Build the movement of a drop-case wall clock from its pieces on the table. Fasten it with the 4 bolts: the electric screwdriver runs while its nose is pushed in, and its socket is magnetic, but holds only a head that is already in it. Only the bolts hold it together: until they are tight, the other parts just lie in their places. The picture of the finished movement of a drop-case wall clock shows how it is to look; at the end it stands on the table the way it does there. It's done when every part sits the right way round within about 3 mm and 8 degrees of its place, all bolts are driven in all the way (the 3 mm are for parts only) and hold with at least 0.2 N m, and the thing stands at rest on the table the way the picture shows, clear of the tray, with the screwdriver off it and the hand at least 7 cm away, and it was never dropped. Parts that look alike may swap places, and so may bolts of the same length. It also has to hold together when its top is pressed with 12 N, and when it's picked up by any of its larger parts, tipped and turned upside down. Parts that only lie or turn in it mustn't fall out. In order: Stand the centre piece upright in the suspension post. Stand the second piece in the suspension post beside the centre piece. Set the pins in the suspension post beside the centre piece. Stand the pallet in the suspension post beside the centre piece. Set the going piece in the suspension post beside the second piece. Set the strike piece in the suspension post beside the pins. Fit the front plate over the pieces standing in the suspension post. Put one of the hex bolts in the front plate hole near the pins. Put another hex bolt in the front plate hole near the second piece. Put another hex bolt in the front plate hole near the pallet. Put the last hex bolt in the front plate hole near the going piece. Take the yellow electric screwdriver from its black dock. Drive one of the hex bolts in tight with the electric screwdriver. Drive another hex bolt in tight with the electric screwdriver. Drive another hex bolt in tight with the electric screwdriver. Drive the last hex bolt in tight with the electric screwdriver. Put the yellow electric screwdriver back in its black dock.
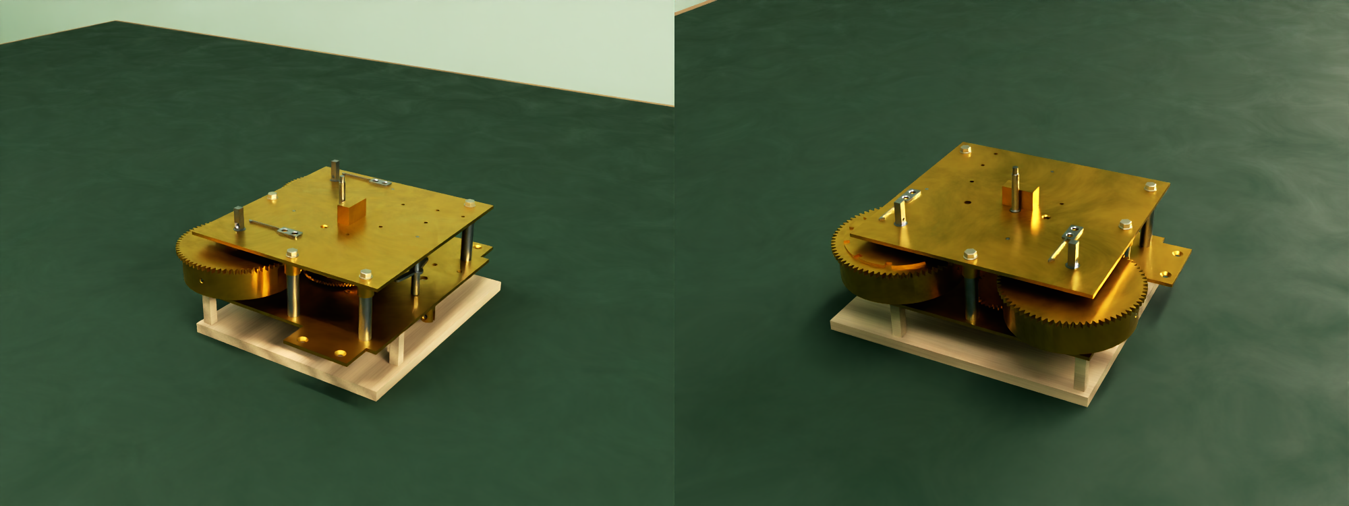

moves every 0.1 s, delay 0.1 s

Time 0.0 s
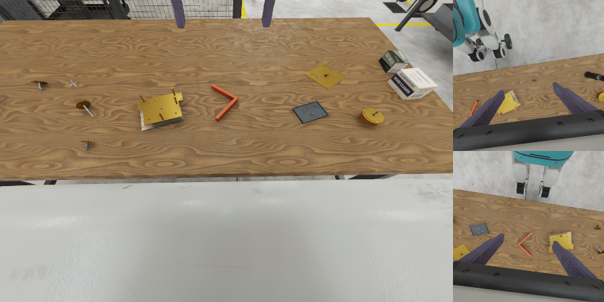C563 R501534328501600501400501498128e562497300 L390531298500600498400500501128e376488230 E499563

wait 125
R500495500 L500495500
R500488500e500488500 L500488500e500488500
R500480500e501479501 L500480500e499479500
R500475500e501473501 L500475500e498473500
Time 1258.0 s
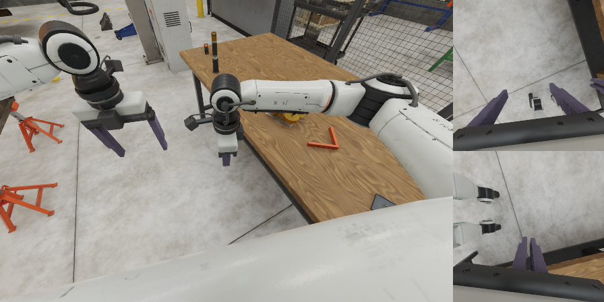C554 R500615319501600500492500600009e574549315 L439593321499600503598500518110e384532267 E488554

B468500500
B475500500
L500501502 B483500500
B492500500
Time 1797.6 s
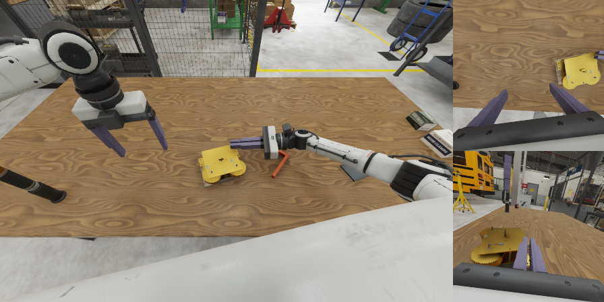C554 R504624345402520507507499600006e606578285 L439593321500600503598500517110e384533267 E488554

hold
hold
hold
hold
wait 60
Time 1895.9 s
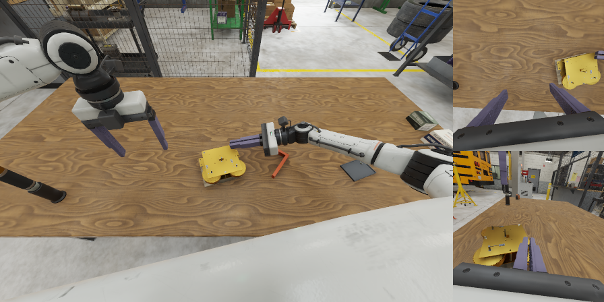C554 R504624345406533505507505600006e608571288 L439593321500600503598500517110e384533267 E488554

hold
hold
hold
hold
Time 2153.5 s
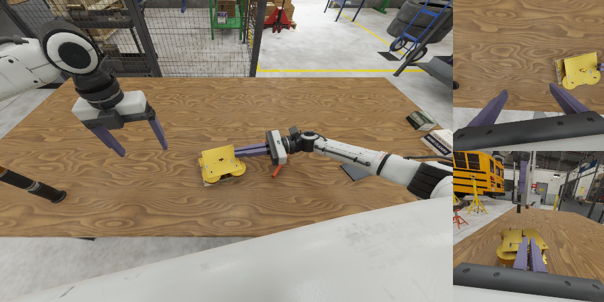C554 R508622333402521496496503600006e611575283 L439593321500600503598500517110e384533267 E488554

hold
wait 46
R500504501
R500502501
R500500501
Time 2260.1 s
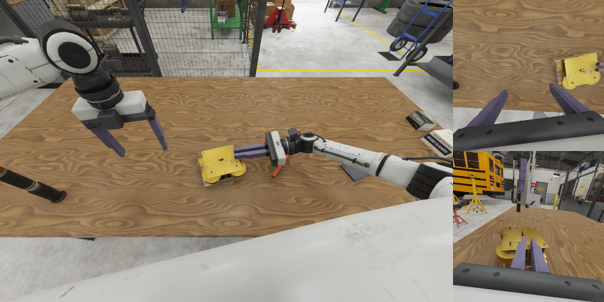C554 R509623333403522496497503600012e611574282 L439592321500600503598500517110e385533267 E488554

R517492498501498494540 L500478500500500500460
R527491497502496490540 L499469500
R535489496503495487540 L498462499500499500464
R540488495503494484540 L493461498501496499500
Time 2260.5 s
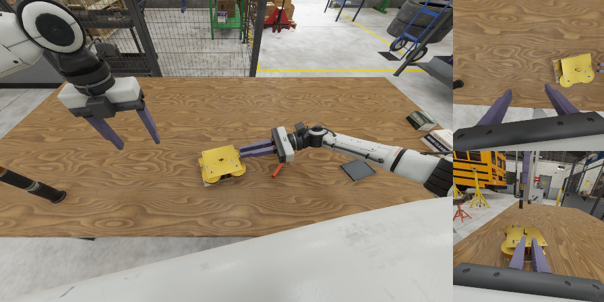C554 R518619332406533493493501600038e618564281 L439581321500600503598500518070e385528268 E488554

R543487493503492482540 L487465496501492498500
R541488494503492482540 L478473494501487497500e486489482
R536491495502493484522 L471482492502483496500
R527495496502495489500 L464489490503479494500
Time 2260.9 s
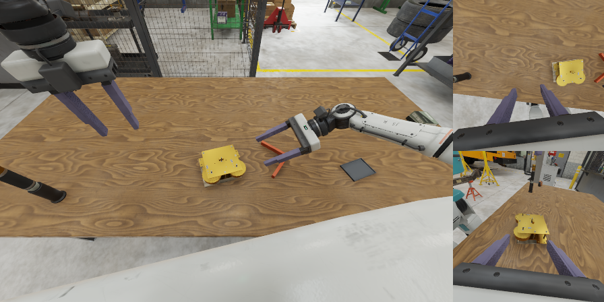C554 R536615330419557486483499599110e624552278 L431568318503600505595495532062e379524260 E488554

R518498497501497493500 L458495489503476493500
R510498499500498496500 L455498489502475492500
L453500489501474492500
L453501490501474492500
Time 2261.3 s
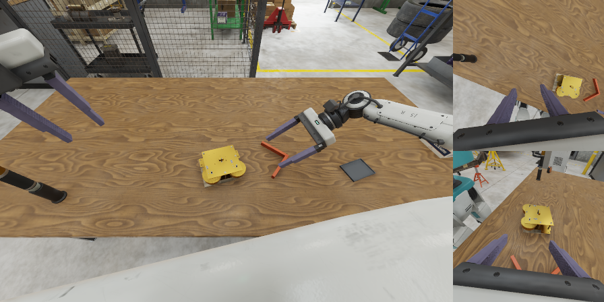C554 R543613329426565484479500598110e626550278 L412566314511599512576484563062e369528242 E488554

L453501490501474491500
L454500489501474490500
L455498488500475490500
L455498488499475490500
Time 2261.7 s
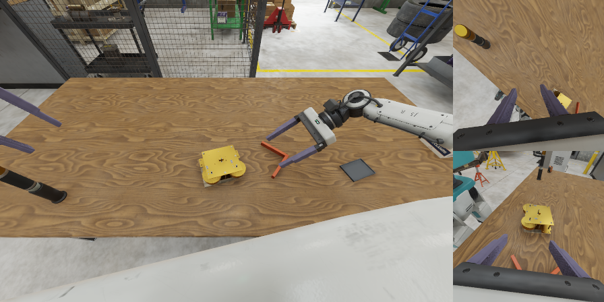C554 R543613329425565484478500598110e625550278 L391566308519596520542474587062e365531225 E488554

L454499489498475489500
L452500490497475488500
L452499490497476488500
L453499490497476488500
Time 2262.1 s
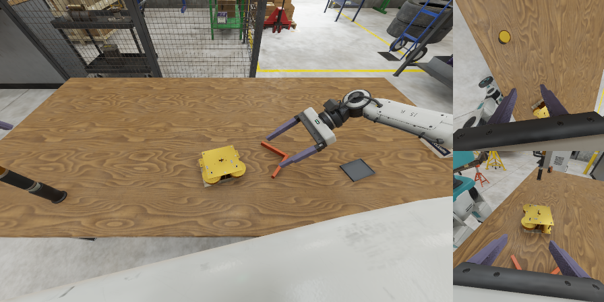C554 R543613329425565484478500598110e625550278 L370566303528593525501473596062e364532216 E488554

L453499490497476488500
L454501489496477487500
L455502487495477486500
L458504488495479488500
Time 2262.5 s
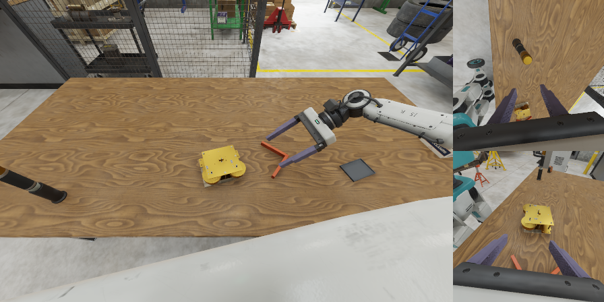C554 R543613329425565484478500598110e625550278 L349566297537587532462482591062e364533217 E488554

L462508491496482489500
L469516494496486491500e501497516
Re501498500 L477526496497490494500
L485536498498494497500e501507506
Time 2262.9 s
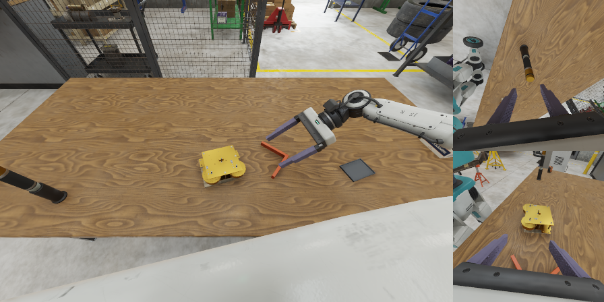C554 R543615329425564484478500598110e625551278 L334573293542583537439496579062e365535223 E488554

Re501502499 L493543500498497499500
L498545502499498500500e500509495
L501547501
L500540501
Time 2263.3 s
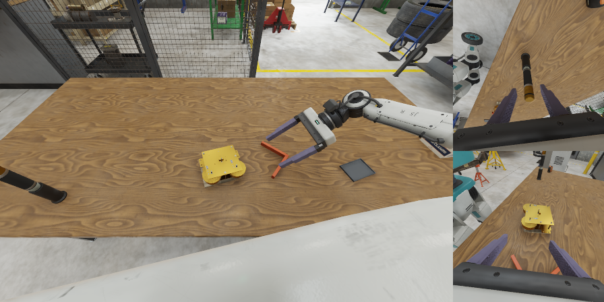C554 R543614329425565484478500598110e625550278 L332591293542582537435499576062e365538223 E488554

L500534500
L500524500
L500516499
L500508499
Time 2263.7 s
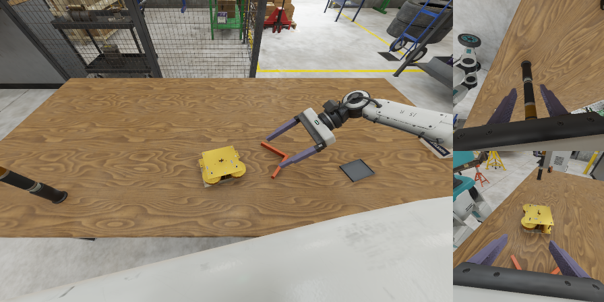C554 R543614329425565484478500598110e625550278 L332604292542582538435499576062e365542224 E488554

L500503499
hold
hold
hold
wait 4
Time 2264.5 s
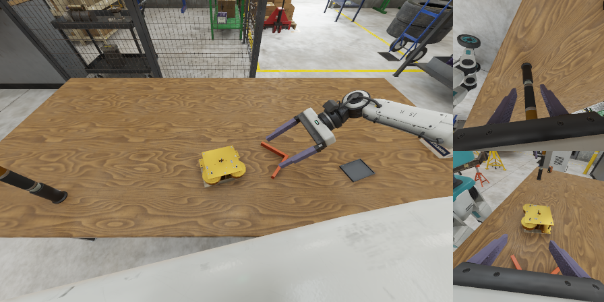C554 R543614329425565484478500598110e625550278 L332606292542583538435499576062e365542224 E488554

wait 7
L502501503
L506502506
L512504511
L517505515500500501500
L519505516
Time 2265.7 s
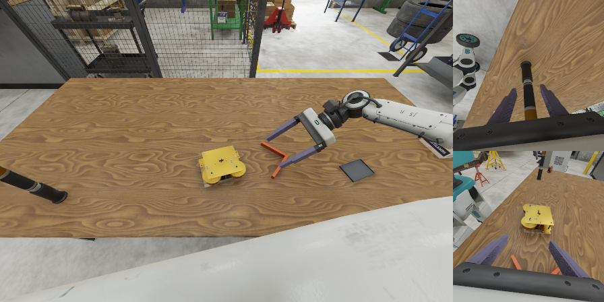C554 R543614329425565484478500598110e625550278 L336607296542583537435499576062e365542222 E488554

L518505515
L516505513
L514505512
L511504509500500500500
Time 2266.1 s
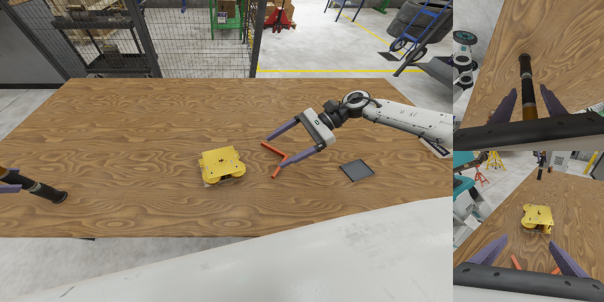C554 R543614329425565483478500598110e625550278 L343609302541583537435498576062e365543221 E488554

L508503506
hold
hold
L500500500500500500460
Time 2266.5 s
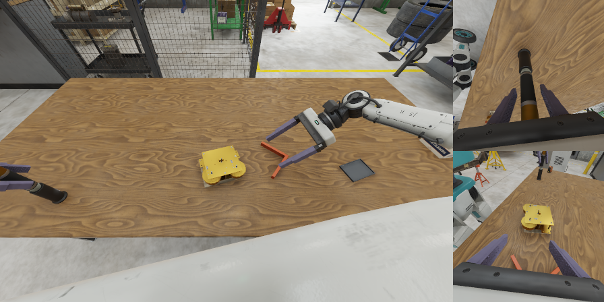C554 R543614329425565484478500598110e625550278 L346610304541583537435498576062e365543221 E488554

L500500500500500500460
L500500500500500500460
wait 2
L500500500500500500460
L500500500500500500490
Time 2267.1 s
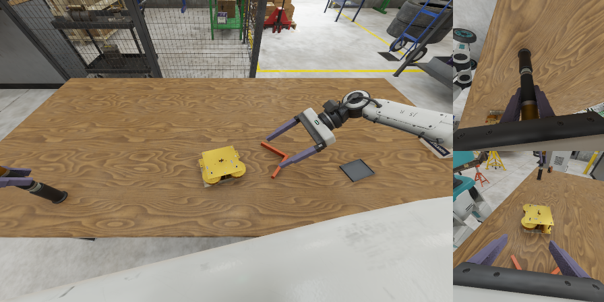C554 R543614329425565484478500598110e625550278 L346610304541583537435498576032e365543221 E488554

L500500500500500500490
L500500500500500500490
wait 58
L499497500
L499492500
L499485500
L500480500
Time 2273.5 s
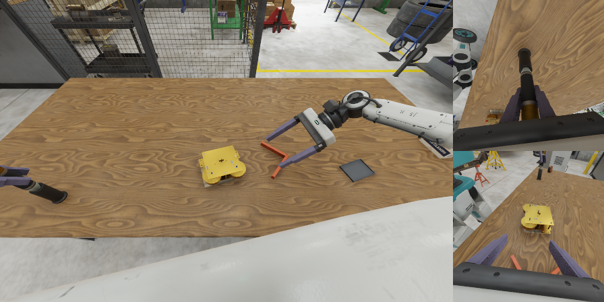C554 R543614329425565483478500598110e625550278 L346608304541583537435499576032e365542221 E488554

L500473501
L499469501
L499468500
L500468500
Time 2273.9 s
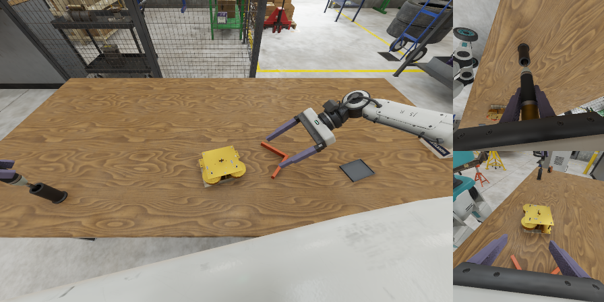C554 R543614329425565483478500598110e625550278 L345595304541583537435498576032e364540220 E488554

L501469501
L503470502
L510475501
L518480501
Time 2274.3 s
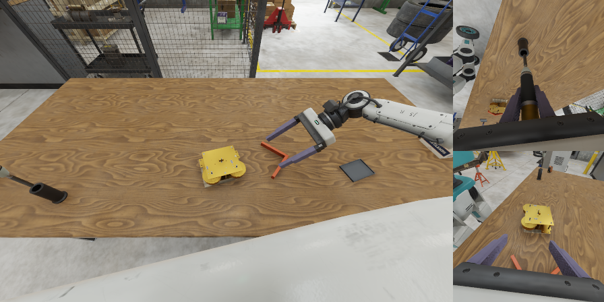C554 R543614329425565483478500598110e625550278 L347583305541583537435498576032e364537220 E488554

L528485502
L537490502
L544496503
L548500503
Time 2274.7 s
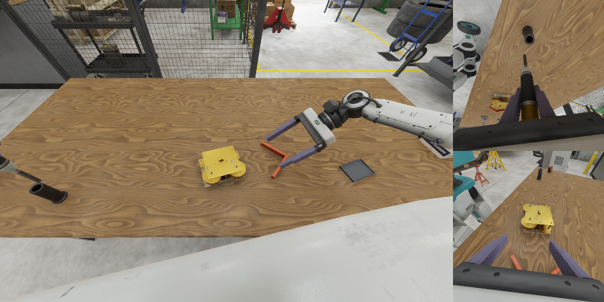C554 R543614329425565483478500598110e625550278 L363579306541583537435498576032e364536213 E488554

L551502504
L552503504
L552503504
L552502504
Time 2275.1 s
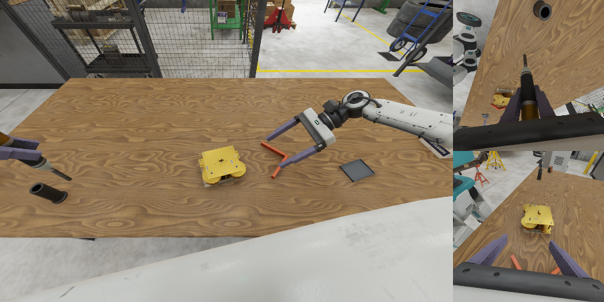C554 R543614329425565483478500598110e625550278 L385581308541583537435498576032e364535208 E488554

L551502506
L551502507
L551503507e499500514
L552503507
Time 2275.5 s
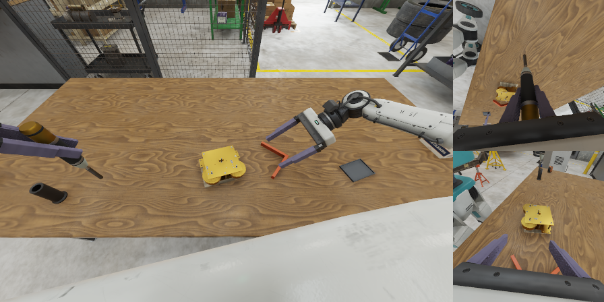C554 R543615329425565483478500598110e625550278 L408583310541583537435498576032e364537213 E488554

L551503506501500499500
L550504505e501504523
L549501504
L549500503
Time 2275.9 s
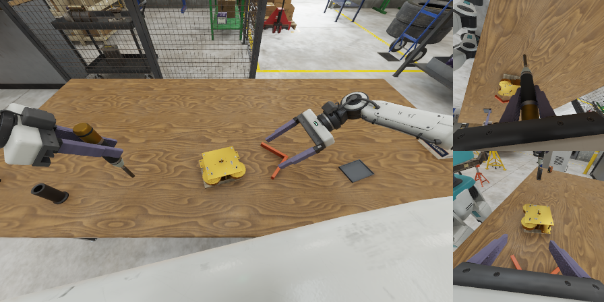C554 R543615329425565483478500598110e625550278 L430585313541583538435498576032e365539223 E488554

L551501503e506504535
L552500504
L551499505
L551499504e516503544
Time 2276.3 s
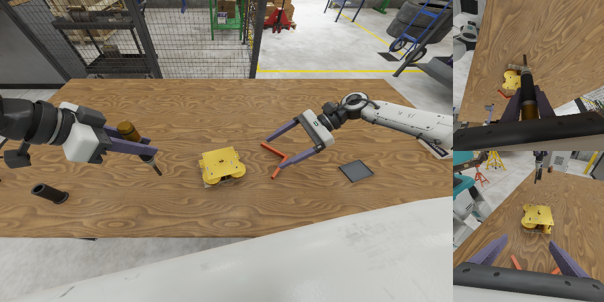C554 R543615329425565483478500598110e625550278 L453586315541583538435498576032e369542241 E488554

L551501505
L552502506
L553503506e530503546
L552504505
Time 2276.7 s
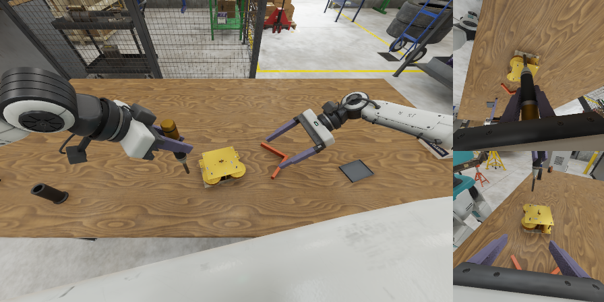C554 R543615329426565483478500598110e625550278 L476587317542583538435498576032e380543262 E488554

L549504504501500499500
L544505504
L536506503e528503525
Re501502499 L528506502
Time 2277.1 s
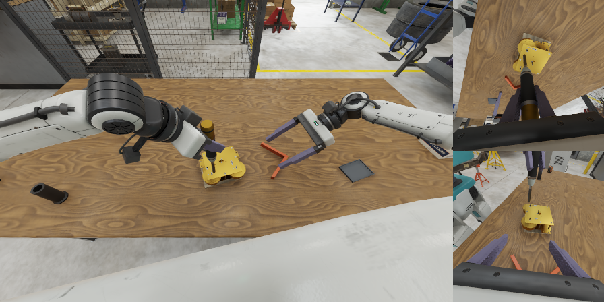C554 R543614329426565484479500598110e625550278 L495588319542582538435498576032e395543276 E488554

L518505502
L510504502
L504505500
L501502500
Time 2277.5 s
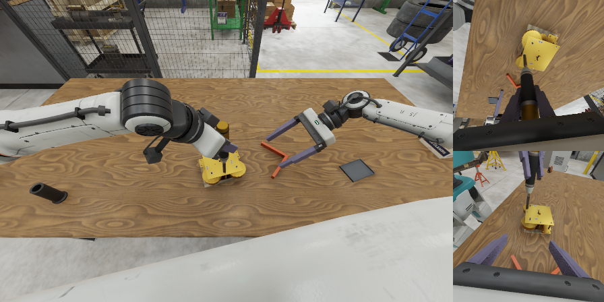C554 R543614329425565483478500598110e625550278 L501591320542582538435498576032e400544279 E488554

hold
hold
hold
hold
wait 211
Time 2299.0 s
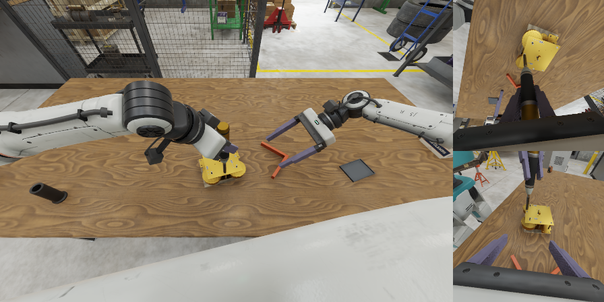C554 R543614329425565483478500598110e625550278 L501591320542582538435498576032e400545279 E488554

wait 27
L500500500
L500501500
L500502500
L501504501499500501500
L502505502
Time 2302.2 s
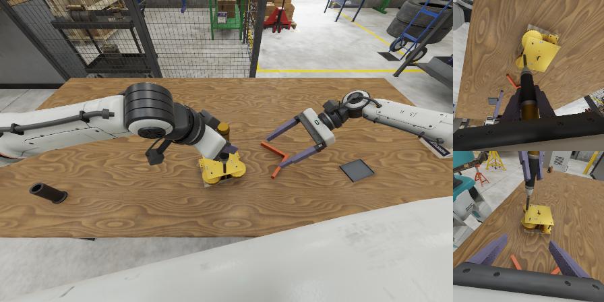C554 R543614329425565484478500598110e625550278 L501593320542583538435498576032e400545280 E488554

L502504501
L501503501
L501504500
L500505499
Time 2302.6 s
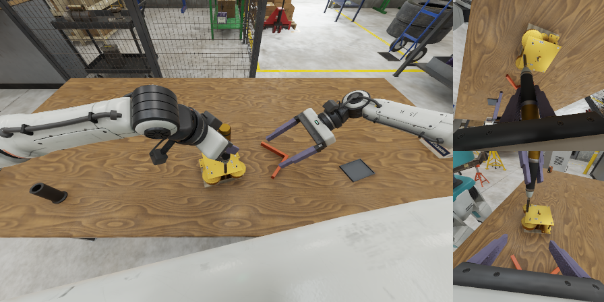C554 R543614329425565484478500598110e625550278 L502594321542582538435498576032e401546280 E488554

L500505499
L499506499
L499507499
L499508499
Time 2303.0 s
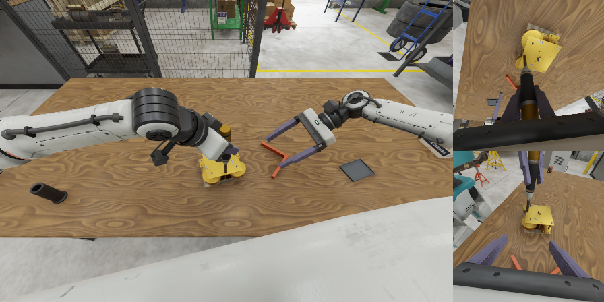C554 R543614329425565484478500598110e625550278 L502595321542582538435498576032e401547280 E488554

hold
L499507500
L499508500
hold
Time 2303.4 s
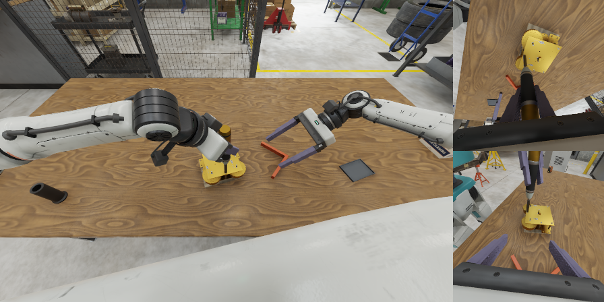C554 R543614329425565484478500598110e625550278 L502595321542582538435498576032e401547280 E488554

hold
hold
L500508500
L500509500
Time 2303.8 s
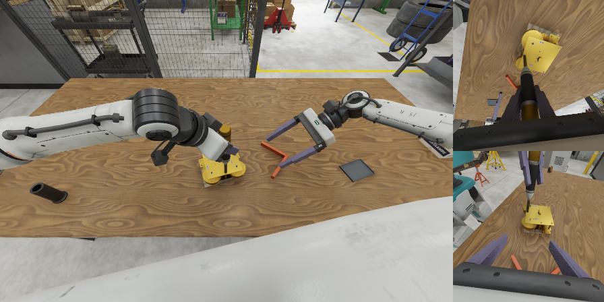C554 R543614329425565484478500598110e625550278 L502595321542582538435498576032e401547280 E488554

hold
hold
hold
hold
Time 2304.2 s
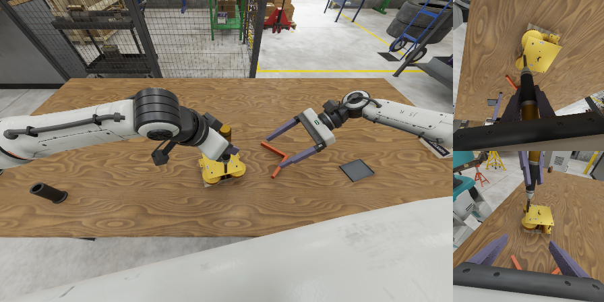C554 R543614329425565484478500598110e625550278 L502595321542583538435498576032e401547280 E488554

L499509499
hold
hold
hold
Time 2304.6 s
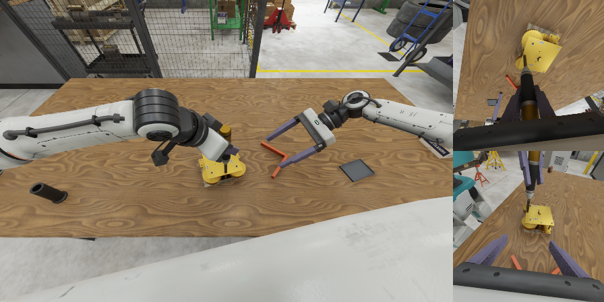C554 R543614329425565484478500598110e625550278 L502595321542582538435498576032e401547280 E488554

hold
hold
L498510500
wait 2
L499510500499500501500
hold
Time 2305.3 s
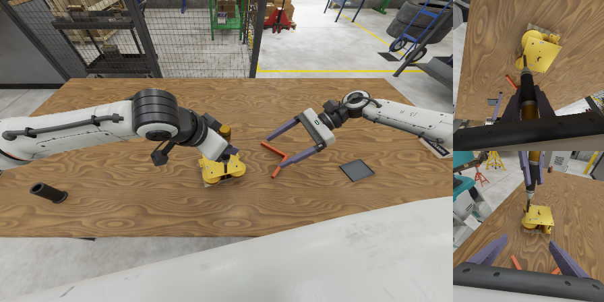C554 R543614329425565484478500598110e625550278 L502595321542582538435498576032e401547280 E488554

hold
hold
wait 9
L499508499
L499507499
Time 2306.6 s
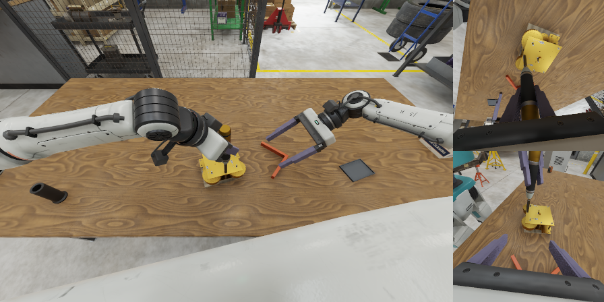C554 R543614329425565484478500598110e625550278 L502595321542582538435498576032e401547280 E488554

L499504499
L499502498
L499499498
L499496499
